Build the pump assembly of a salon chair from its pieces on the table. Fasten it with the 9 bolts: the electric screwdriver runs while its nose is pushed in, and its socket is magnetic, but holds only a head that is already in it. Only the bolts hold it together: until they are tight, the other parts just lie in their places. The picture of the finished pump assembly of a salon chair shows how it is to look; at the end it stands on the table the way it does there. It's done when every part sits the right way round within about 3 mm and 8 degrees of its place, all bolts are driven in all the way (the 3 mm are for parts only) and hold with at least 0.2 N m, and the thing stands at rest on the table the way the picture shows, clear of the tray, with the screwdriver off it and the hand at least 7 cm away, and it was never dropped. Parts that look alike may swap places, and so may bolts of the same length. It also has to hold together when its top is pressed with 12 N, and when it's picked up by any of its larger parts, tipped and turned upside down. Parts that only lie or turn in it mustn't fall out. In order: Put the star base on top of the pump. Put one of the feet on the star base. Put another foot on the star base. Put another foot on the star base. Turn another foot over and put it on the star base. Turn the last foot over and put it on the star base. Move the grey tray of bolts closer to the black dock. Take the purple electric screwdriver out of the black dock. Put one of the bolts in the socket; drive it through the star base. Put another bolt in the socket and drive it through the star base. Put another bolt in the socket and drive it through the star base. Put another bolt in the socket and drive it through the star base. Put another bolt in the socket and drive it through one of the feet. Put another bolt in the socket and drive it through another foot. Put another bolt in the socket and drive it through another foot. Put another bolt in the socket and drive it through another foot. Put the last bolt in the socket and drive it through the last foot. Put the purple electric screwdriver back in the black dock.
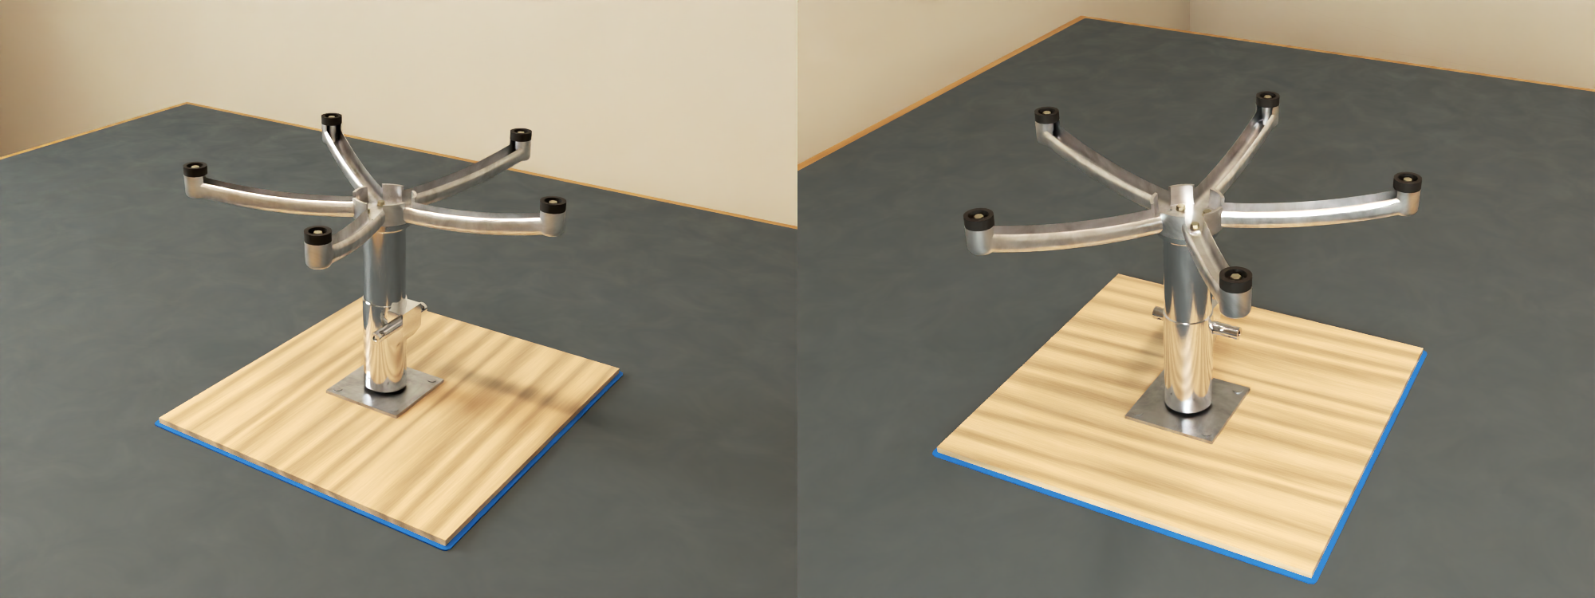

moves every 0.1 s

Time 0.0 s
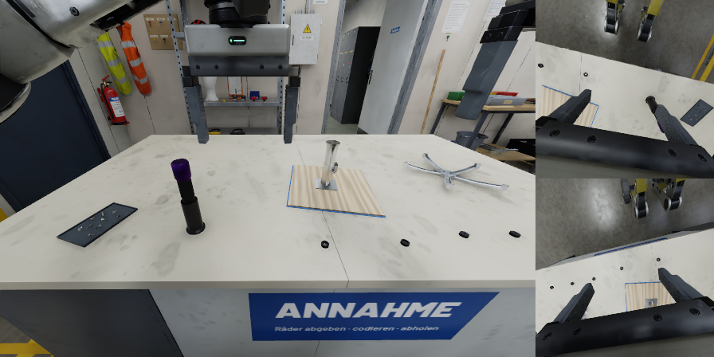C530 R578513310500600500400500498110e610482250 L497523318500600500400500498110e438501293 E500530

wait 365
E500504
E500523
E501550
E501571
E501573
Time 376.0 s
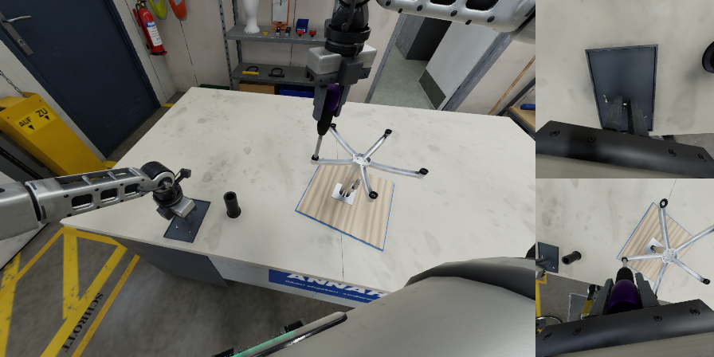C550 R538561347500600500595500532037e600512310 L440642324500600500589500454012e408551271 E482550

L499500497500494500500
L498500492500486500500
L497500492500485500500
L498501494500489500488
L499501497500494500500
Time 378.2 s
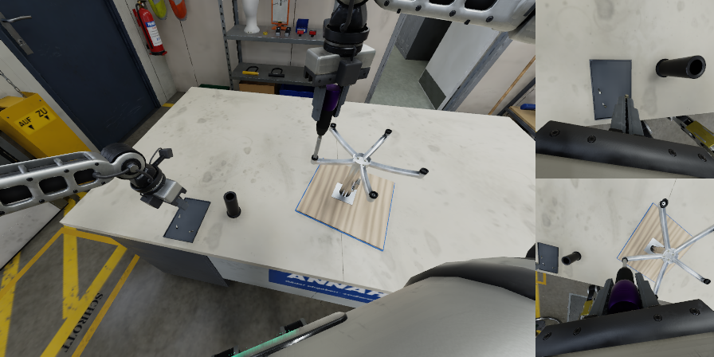C550 R538561347501600501595499531037e600511311 L446620326525596514588483456002e397542262 E482550

L526458522521518475500
L526457521523517475500
L525456520525515476500
L525456520526514477500
L525457519527512479500
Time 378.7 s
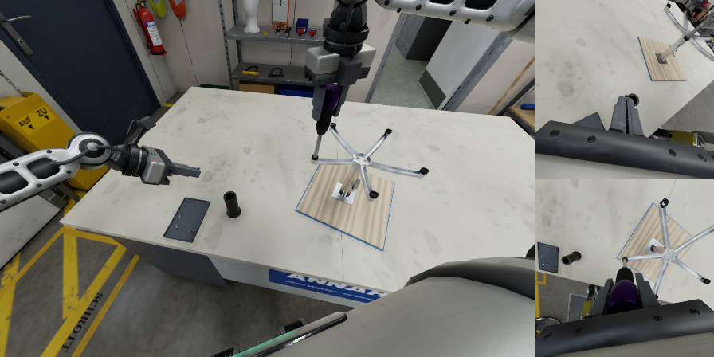C550 R538561347501600501595499532037e600511311 L460595338569562537560479423002e392549253 E482550

L522458518527510480500
L519463516525507482500
L517469513522505485500
L513475510517503489500
L510481507512502492500
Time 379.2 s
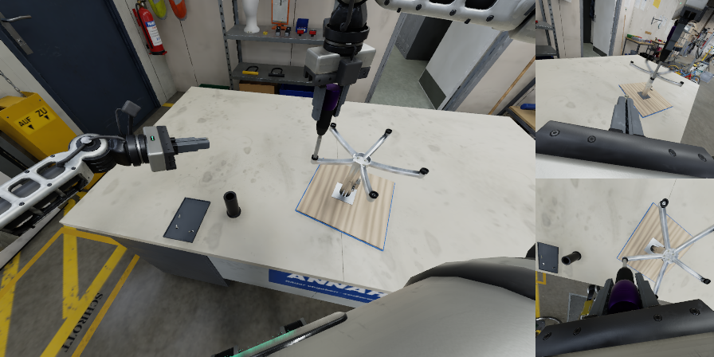C550 R538561347501600501595499532037e600511311 L469577345586523546548498412002e397563251 E482550

L505490504507501495500
hold
hold
hold
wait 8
R500501500
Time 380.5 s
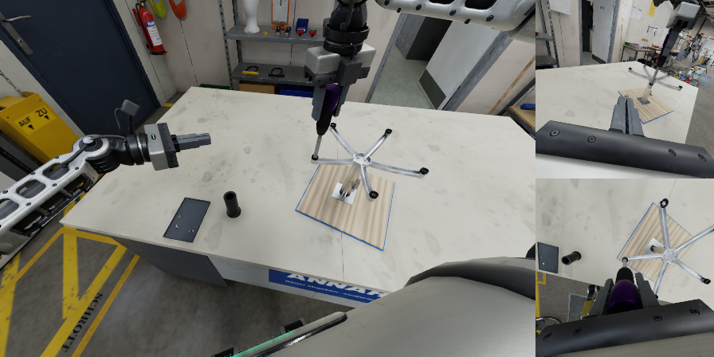C550 R538561347501600501595499532037e600511311 L470576345587519547547500412002e399565251 E482550

R501502500
R501505500
R500508500
R500508500
R500507500
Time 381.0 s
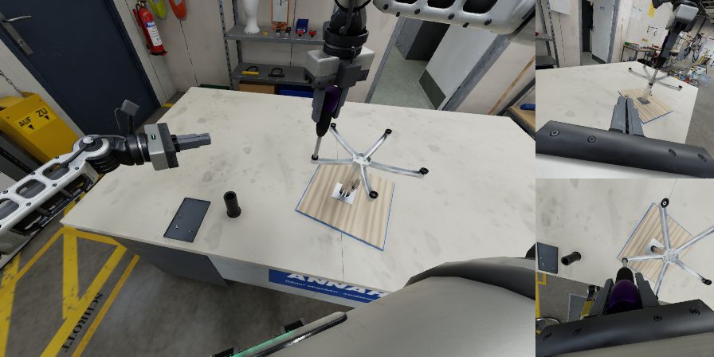C550 R538562347501600501595499532037e600512311 L470576346586519547547500412002e399566252 E482550

R500507500
hold
hold
hold
hold
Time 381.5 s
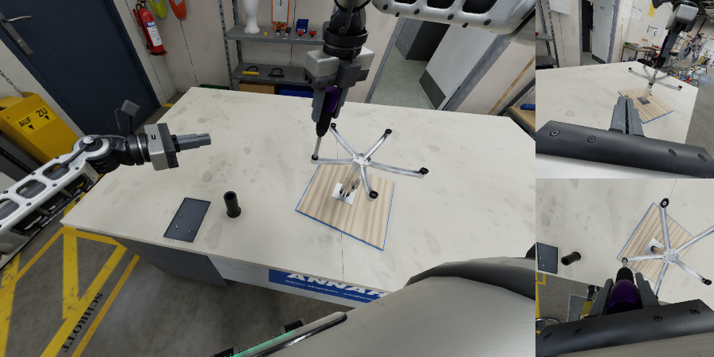C550 R538562347501600501595499532037e600512311 L470576346587519547547500412002e399566252 E482550

R501507500
hold
R500507501
hold
R500507500
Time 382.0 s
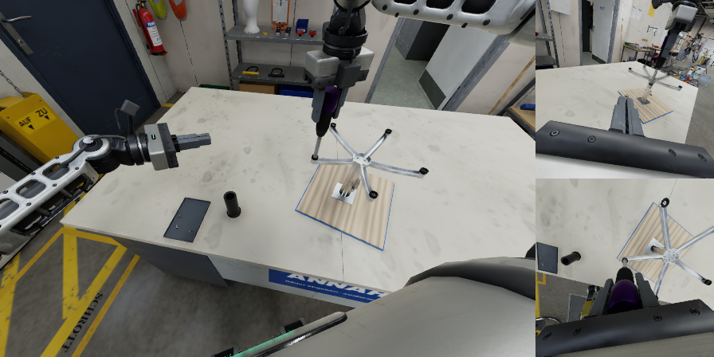C550 R538562347501600500595499532037e600512311 L470576346587519547547500412002e399566252 E482550

hold
R501507500
hold
R500508501
hold
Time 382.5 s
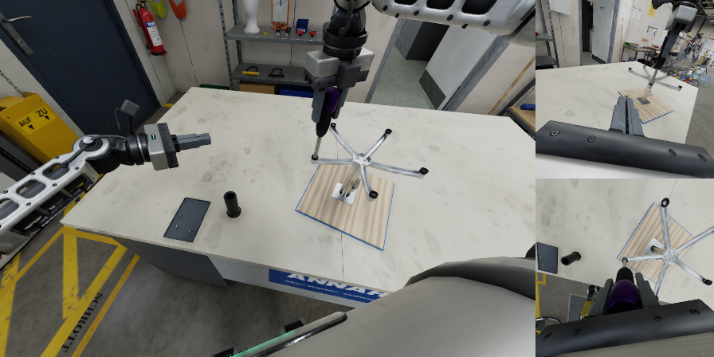C550 R538562347501600501595499532037e600512311 L470576346587519547547500412002e399566252 E482550

hold
hold
R500507500
hold
R500507500
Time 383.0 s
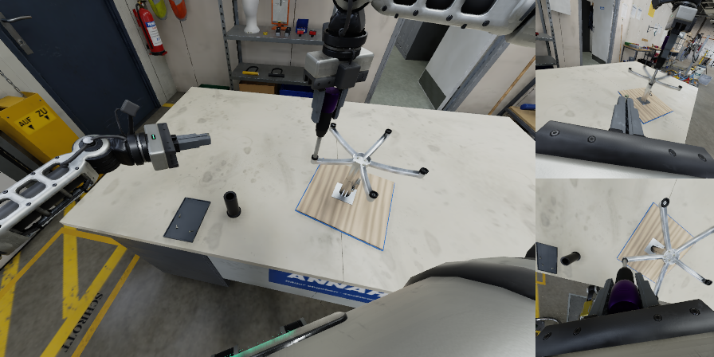C550 R538563347501600501595499532037e600512311 L470576346587519547547500412002e399566252 E482550

hold
hold
hold
hold
hold
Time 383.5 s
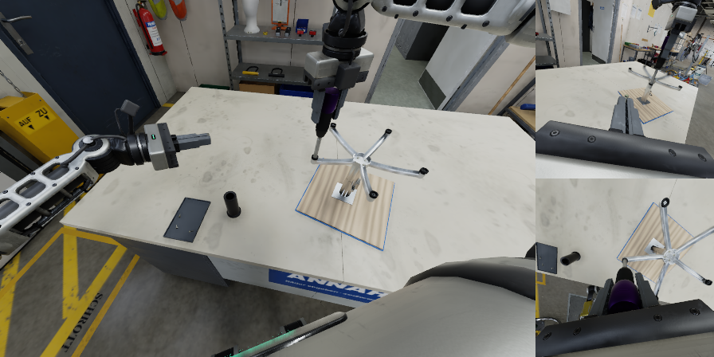C550 R538563347501600501595499532037e600512311 L470576346587519547547500412002e399566252 E482550

R500507500
hold
hold
hold
R500507500
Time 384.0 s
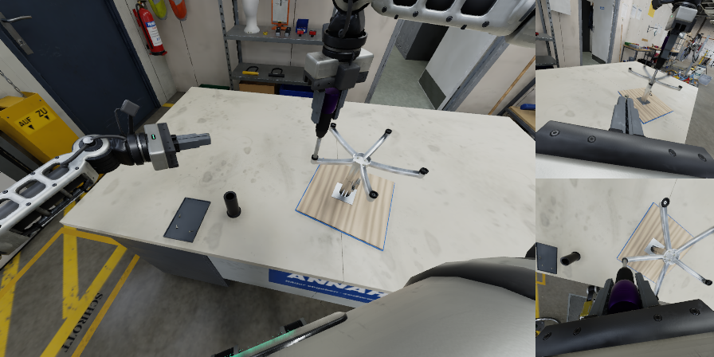C550 R538563347501600501595499532037e600512311 L470576346586519547547500412002e399566252 E482550

hold
hold
hold
R500507500
hold
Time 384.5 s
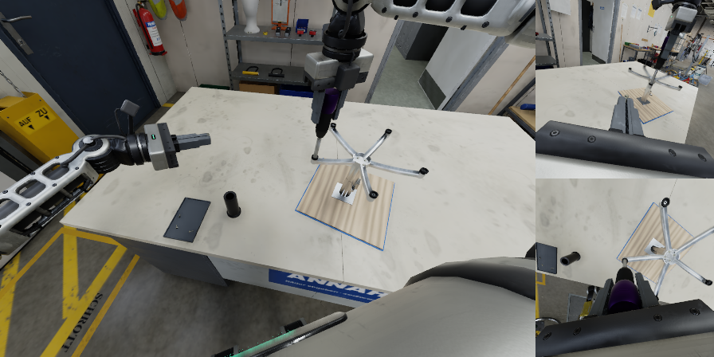C550 R538563347501600501595499532037e600512311 L470576346587519547547500412002e399566252 E482550

hold
hold
hold
hold
hold
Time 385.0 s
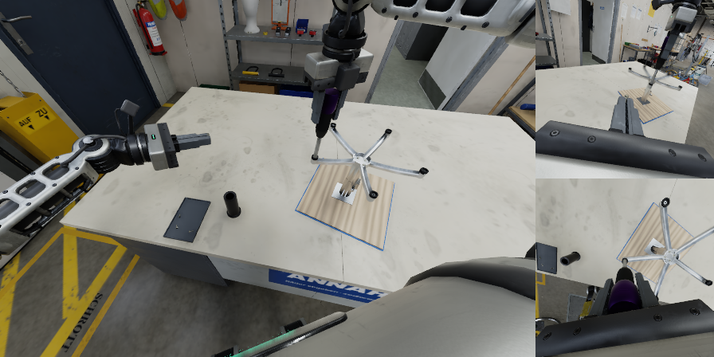C550 R538563347501600501595499532037e600512311 L470576346587519547547500412002e399566252 E482550

hold
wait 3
L501501501
R500502500 L508501504
R500496500e500495498 L516501509
R500489500 L525500514
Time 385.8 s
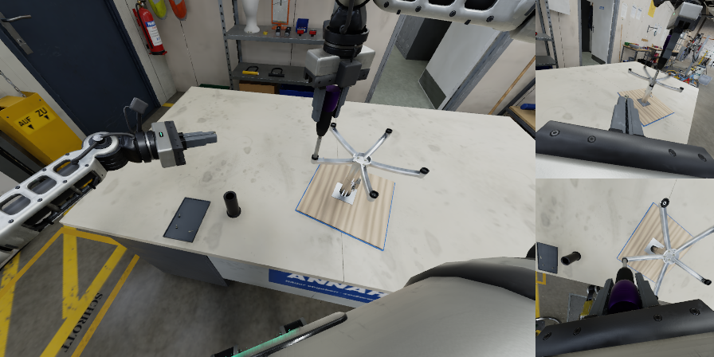C550 R538561347501600500595499532037e600511310 L475575348587519546547500412002e401565254 E482550

R500483500 L533500518
R495473502 L537499519
R488469505 L536500518
R475470509 L532500517
R463475513 L529501515
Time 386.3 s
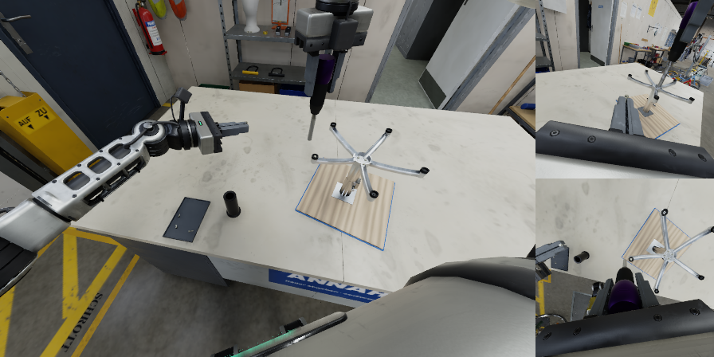C550 R530547350500600500595500532037e593505313 L494575358587519546547500412002e413565267 E482550

R458478516 L524500513
R458479517 L519501510
R460480517 L514500507
R464482516 L510499505
R470485513 L505500503
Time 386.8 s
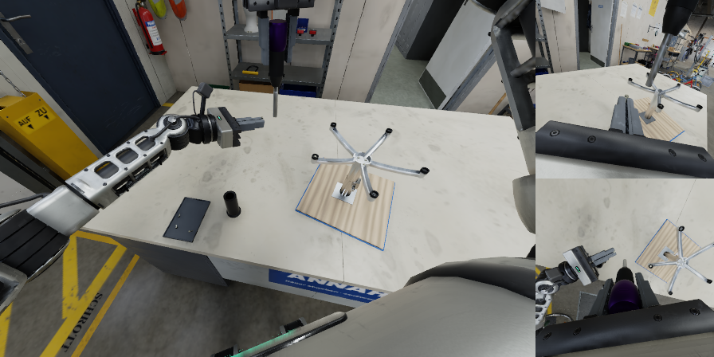C550 R508537359500600500595500532037e568499318 L502575363587519546547500412002e421565273 E482550

R476489510 L502500501
R485497506
R494505503
R500506501
R501503500
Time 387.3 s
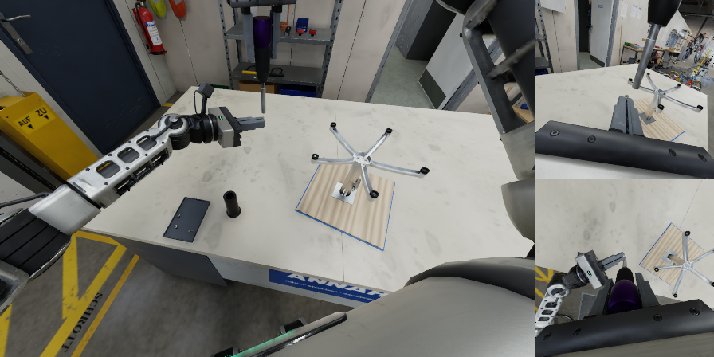C550 R503537361500600500595500532037e559499319 L503575363587519546547500412002e422565273 E482550

hold
hold
hold
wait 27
R499502502
R499506505
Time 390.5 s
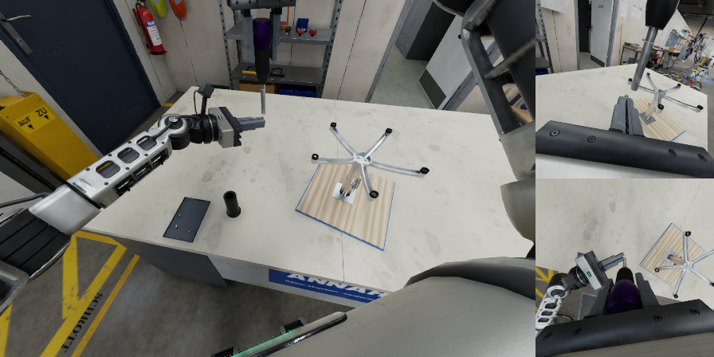C550 R502538361500600500595500532037e559499319 L502575363587519547547500412002e422565273 E482550

R499508506
R499507504
R499505501
R500503500
R500502501500512500500
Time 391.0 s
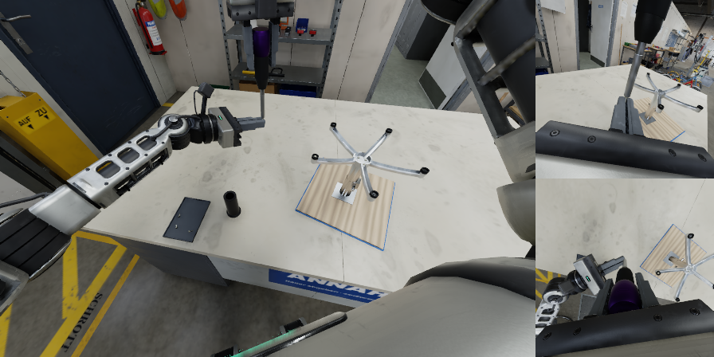C550 R502541363500600500596500529037e558501320 L502575363587519546547500412002e422565273 E482550

R500501501500531500500
R500500500500544500500e499493498
R499499499501548500500
R499499498501548500500
R501499498500547500500
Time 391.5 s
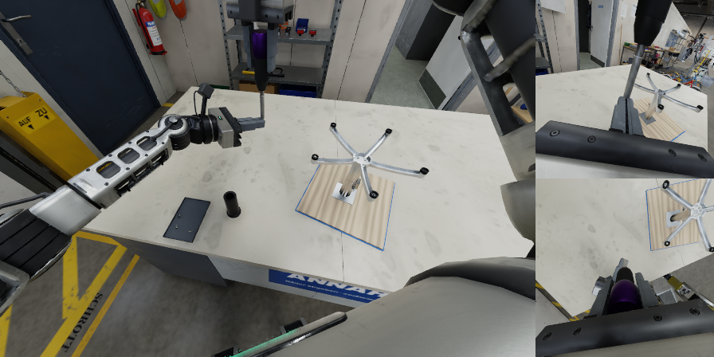C550 R502542363501600501586500449037e558499319 L502575363587519546547500412001e422565273 E482550

R502499499500522501500
R502499500499484500500
R501499502499460499500
R499500502500452499500
R498499501500450500500
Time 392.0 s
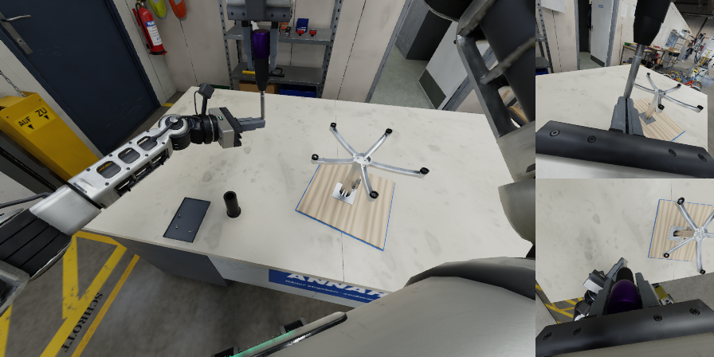C550 R502542363500600500600500492037e558500320 L503576363586519547547500412001e422565273 E482550

R498499500501450500500
R499499498501450500500
R500499498501450500500
R501499499500450500500
R502499500500450500500
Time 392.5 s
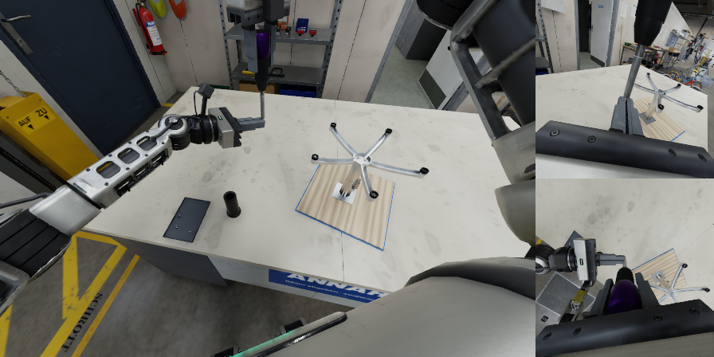C550 R502542363500600501564499577037e558503321 L502575363586519547547500412001e422565273 E482550

R501499500500452500500e501500500
R500499500500456500500
R499499500500482499500
R499499500500520500500
R500500500500543500500
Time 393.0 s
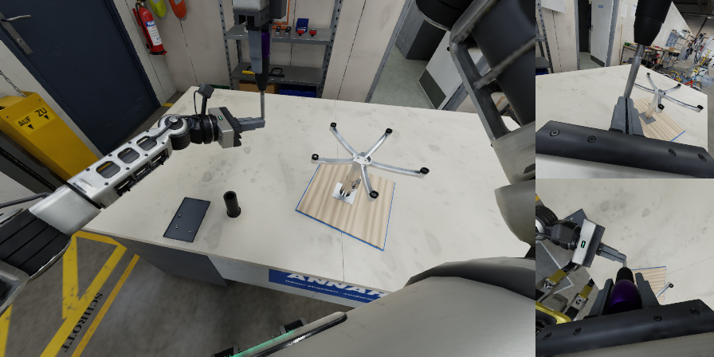C550 R502542363500600500545500589037e559503321 L503575363587519547547500412001e422565273 E482550

R500500500500550500500
R500500500500549500500
R500499500500547500500
R500499500500534500500
R500499500500515500500
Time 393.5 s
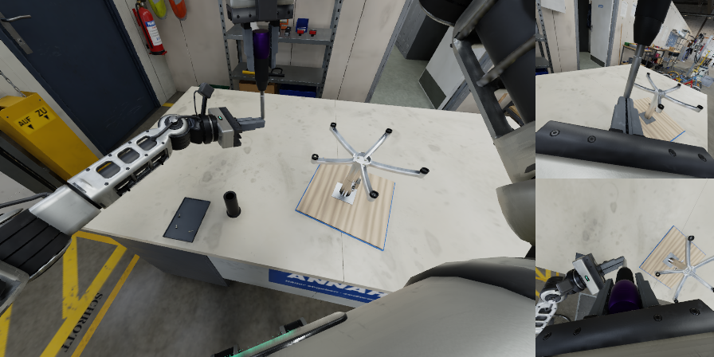C550 R502542363500600500595500532037e558502320 L502575363587519546547500412001e422565273 E482550

R500500500
hold
hold
hold
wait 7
L500500500500500500514
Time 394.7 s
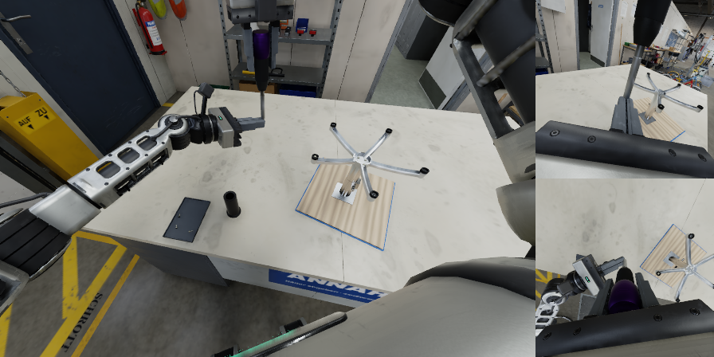C550 R502542363500600500595500532037e558502320 L502575363586519547547500412000e422565273 E482550

L500500500500500500509
L500500499
L492502495
L481504489
L468502483e473500482
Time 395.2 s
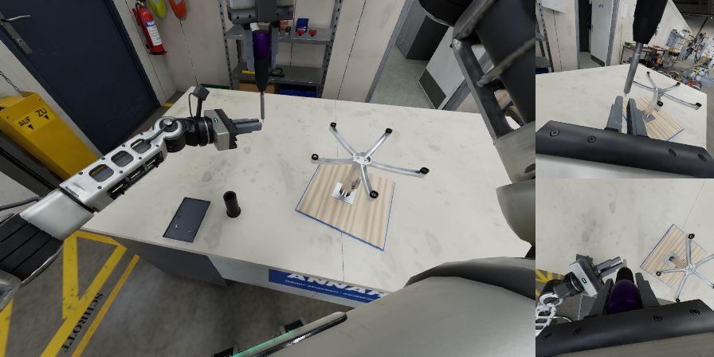C550 R502542363500600500595500532037e558502320 L499576361586519547548500412009e418565270 E482550

L460500478501501501500
R508500502 L458506476504503509500
R519502506 L460516476508505520500
R530503511 L465524479511508528500
R538504515 L470530481513511532500
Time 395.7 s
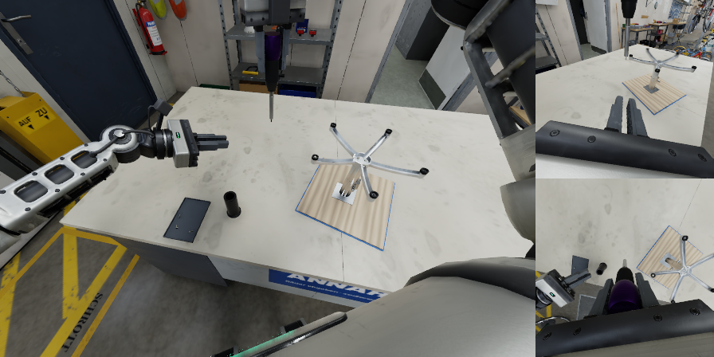C550 R510544366500600500595500532037e564503320 L477583348582537544538521410009e401560259 E482550

R542505516 L472532482512514533500
R543506516 L471532482511517533500
R543506516 L470532482510519533500
R543505516 L470532481508520532500
R544505516e518502496 L469530481506522530500
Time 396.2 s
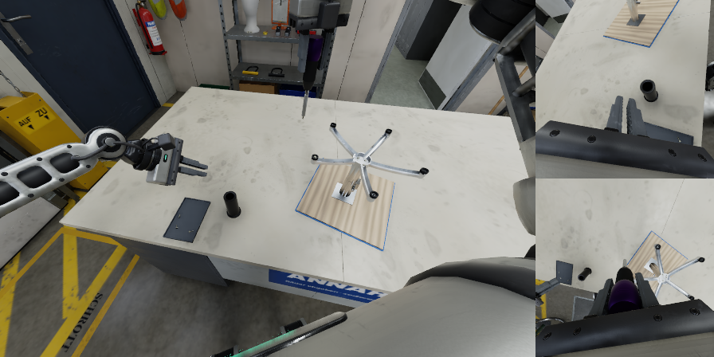C550 R533547375500600500595500532037e577506319 L461601338559574532485549414009e395551257 E482550

R544505517 L469529481504524529500
R540504516 L469530481502526528500
R536505513 L469530480500527527500
R530505511 L469529480498528526500
R523505508 L469527481496529525500
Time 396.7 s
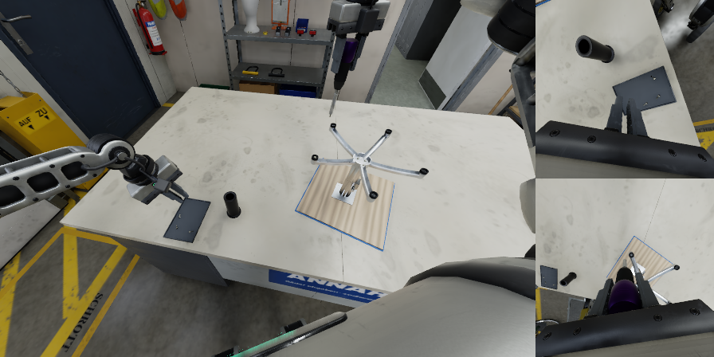C550 R554551383500600500595500532037e583509318 L444617327524596513425527439009e396547259 E482550

R514506505 L472528483494526521500
R507508502 L477528485494522517500
R502506500 L485529490496514511500
L494528496498506505500
L499522498
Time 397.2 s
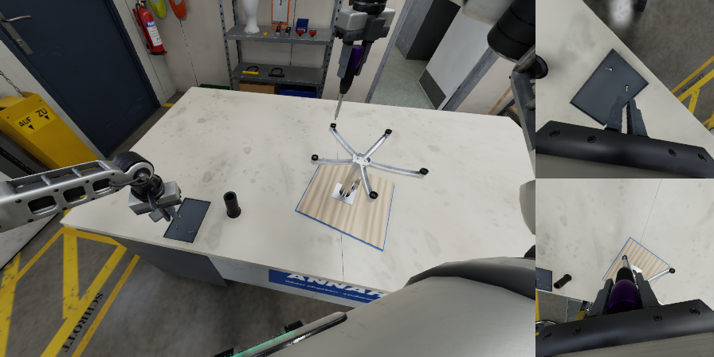C550 R558554385500600500595500532037e584511318 L433633321500600500405500468009e400550263 E482550

L500515499
L500508500500500500500
hold
hold
L500500500
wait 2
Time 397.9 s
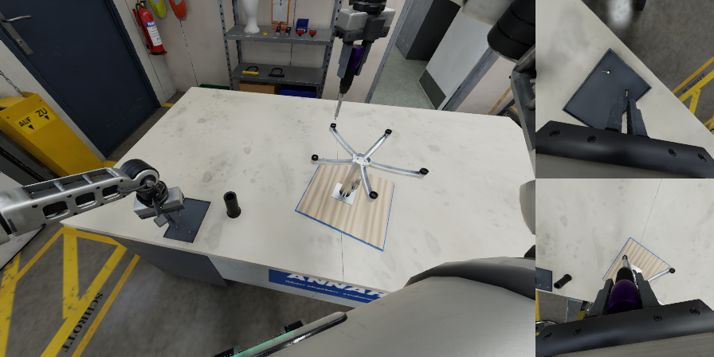C550 R558554385500600500595500532037e584511318 L433637320500600500405500468009e401552264 E482550

hold
hold
hold
hold
hold
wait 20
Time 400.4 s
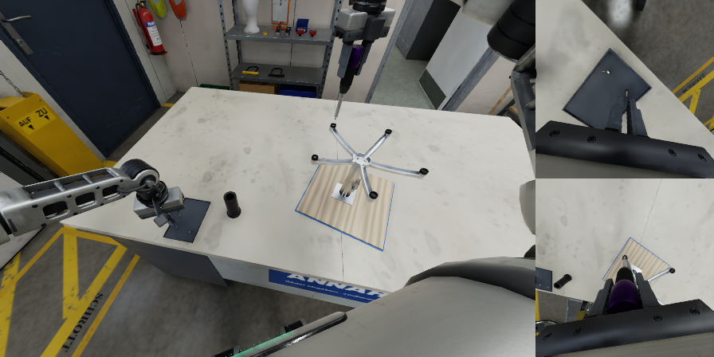C550 R558554385500600500595500532037e584511318 L433637320500600500405500468009e401552264 E482550

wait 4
R500500500 L499501500
R500504500 L499507500
R500508500 L500512500500499500500
R500509500 L500512500
R500508500 L500508500
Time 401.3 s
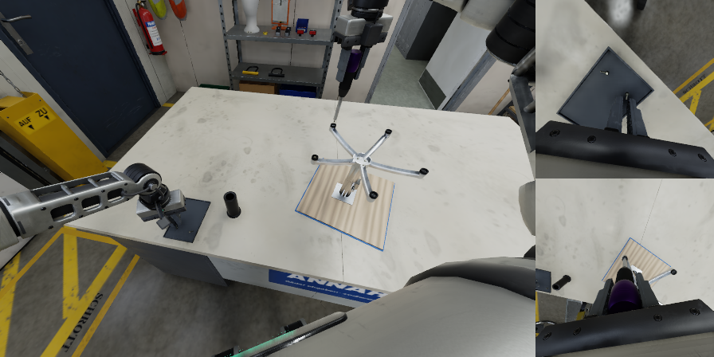C550 R558557385500600500595500532037e585512318 L433641321500600500406500467009e402554264 E482550

R500506499 L500504499
R500504499
R500502500
R499502500
R499502500
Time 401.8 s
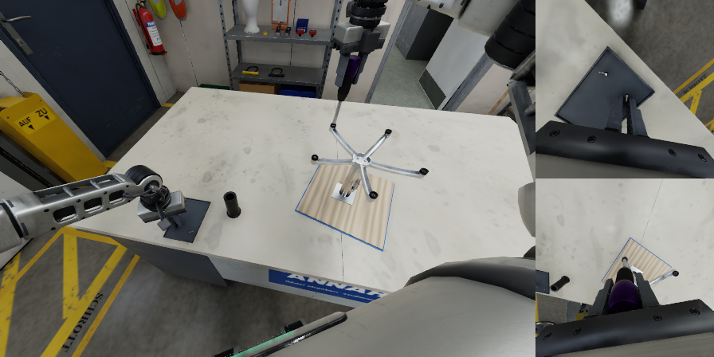C550 R558560385500600500595500532037e586513318 L433642321500600500406500467009e403555264 E482550

R500501500
hold
L500501500500500500491
hold
hold
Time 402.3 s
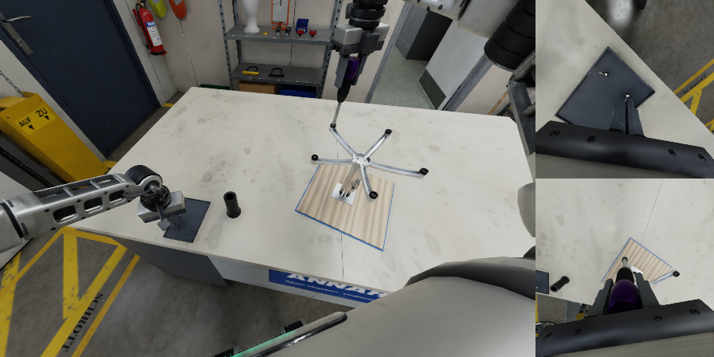C550 R558561385500600500595500532037e586513318 L433642321500600500406500467002e403555264 E482550

hold
hold
hold
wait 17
L499493500
R501499500 L500481499e493487500
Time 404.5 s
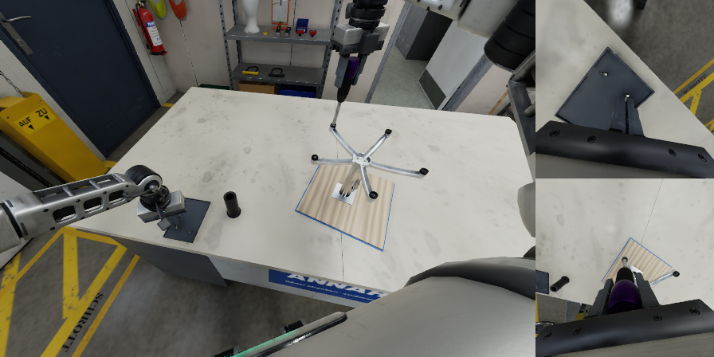C550 R558561385500600500595500532037e586513318 L433641320500600500406500467002e402554264 E482550

L505469503502494496500
R501500500 L511461507504486490500
L517461511506479484500
R500501500 L521466513506475479500
L523470514504473476500
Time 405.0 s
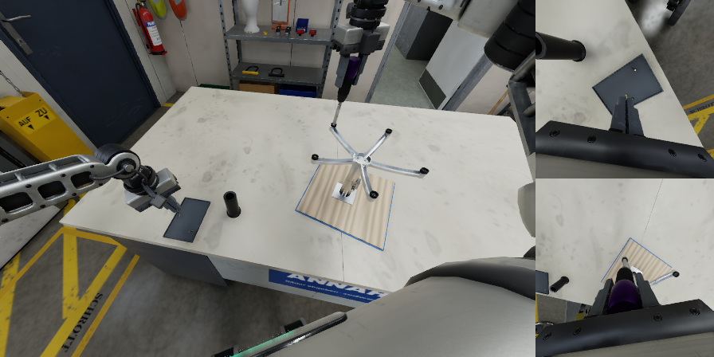C550 R559561385500600500595500532037e586513318 L440622325520597511422523442002e395548258 E482550

R500500499 L523470515502472475500
L522470515500473474500
L522469515499475473500
L522468514497477471500
L522467515495478470500
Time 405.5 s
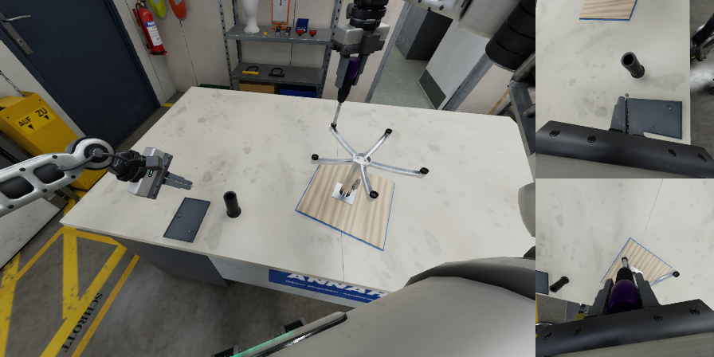C550 R559561385500600500595500532037e586513318 L453605333556578530478548415002e392551252 E482550

L521468515492480470500
L521468515491482470500
L521468514490484469500
L520468513489486469500
L517470512490488471500
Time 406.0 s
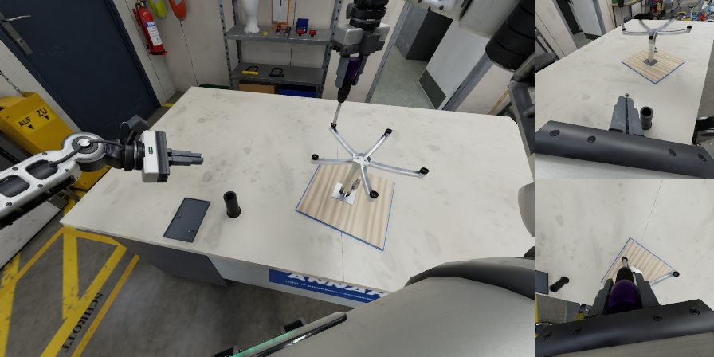C550 R559561385500600500595500532037e586513318 L464587341580544542532528409002e394558251 E482550

L515474510491491475500
L513479508492494479500
L510483507494497483500
L505490505496498490500
L502496502e500498502
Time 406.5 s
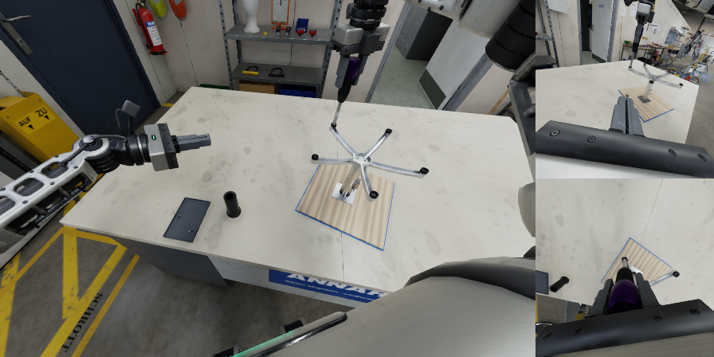C550 R559561385500600500595500532037e586513318 L470576345586520546547501412002e398564252 E482550

L501499500500500499500
hold
hold
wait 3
R499500500
R498501500
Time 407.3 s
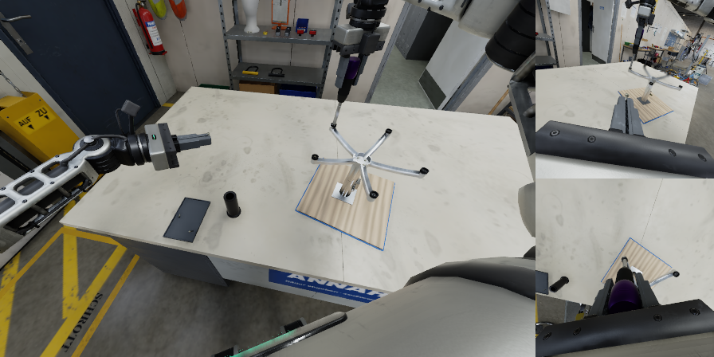C550 R558561385500600500595500532037e586513318 L470576346587519546547500412002e398563252 E482550

hold
R498501499
hold
hold
R500500500
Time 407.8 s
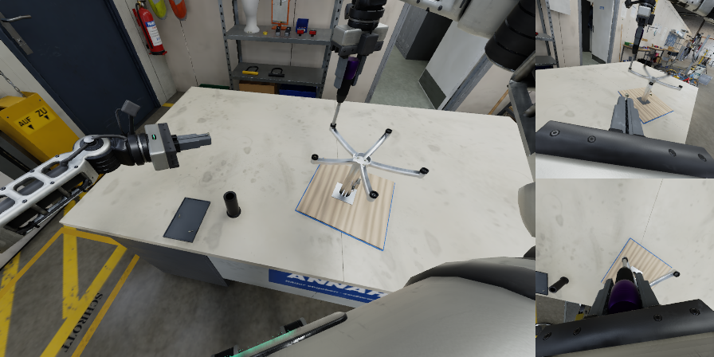C550 R558561385501600501595499532037e586513318 L470576346587519546547500412002e398563252 E482550

hold
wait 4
R500501500
R501503500
R500506500
R500508500 L500500500
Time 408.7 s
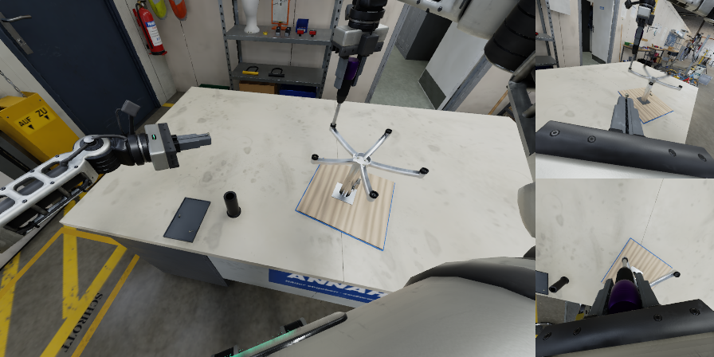C550 R558561385501600500595499532037e586514319 L470576346587519546547500412002e398563252 E482550

R500508500
R501508500
hold
hold
hold
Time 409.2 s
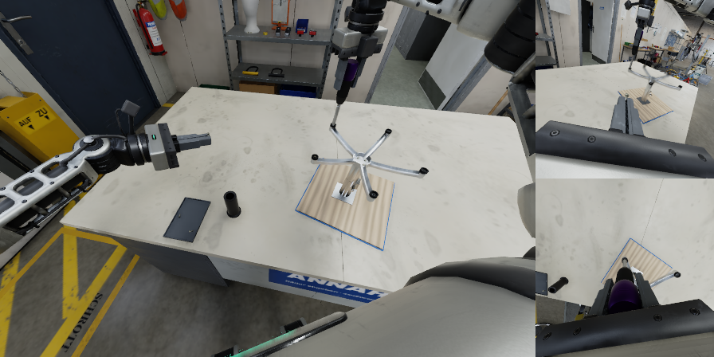C550 R558562385501600501595499532037e586514319 L470576346587519546547500412002e398563252 E482550

hold
hold
R500508501
hold
hold
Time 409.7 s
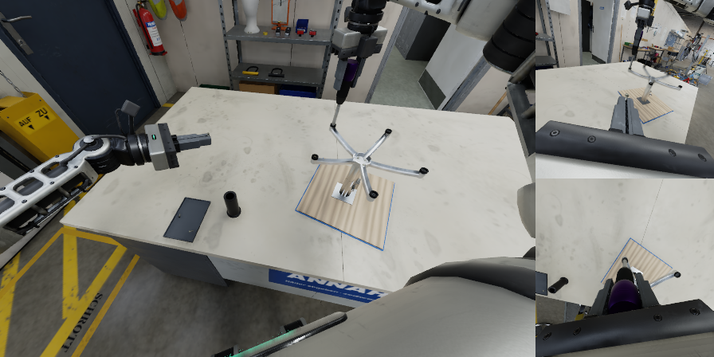C550 R558562385501600501595499532037e586514319 L470576346587519546547500412002e398563252 E482550

hold
hold
hold
hold
hold
